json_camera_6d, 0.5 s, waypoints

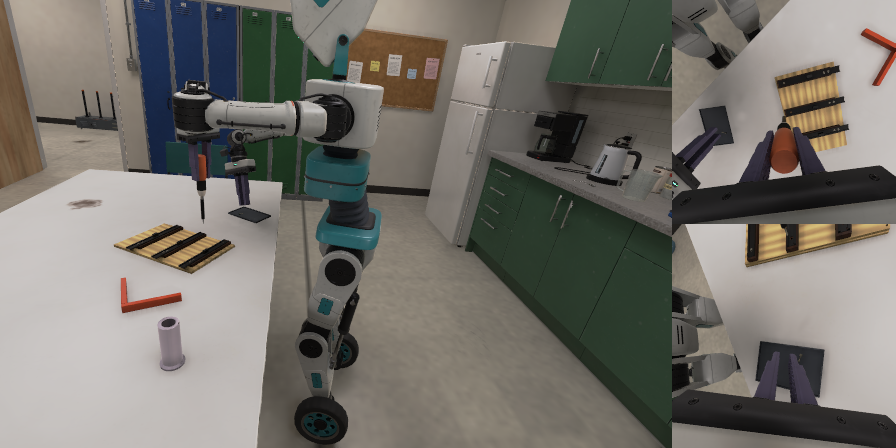R -372 -88 1408, 10 99 7, -85 5 53, 17. L -442 -159 1135, -11 91 40, -46 31 -83, 35. Base. Camera 578, 11 -91 -40
{"right": {"position": [-0.372, -0.088, 1.408], "rotation": [-0.524, 0.115, -0.844, -0.845, 0.052, 0.531], "gripper": 0.017}, "left": {"position": [-0.442, -0.159, 1.135], "rotation": [0.880, 0.280, -0.385, -0.462, 0.313, -0.830], "gripper": 0.035}, "base": [0.000, 0.000, 0.000]}

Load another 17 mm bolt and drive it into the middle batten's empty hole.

{"right": {"position": [-0.384, -0.069, 1.431], "rotation": [-0.714, 0.205, -0.669, -0.692, -0.350, 0.631], "gripper": 0.010}, "left": {"position": [-0.458, -0.130, 1.124], "rotation": [0.880, 0.280, -0.384, -0.461, 0.310, -0.831], "gripper": 0.025}, "base": [0.000, 0.000, 0.000]}
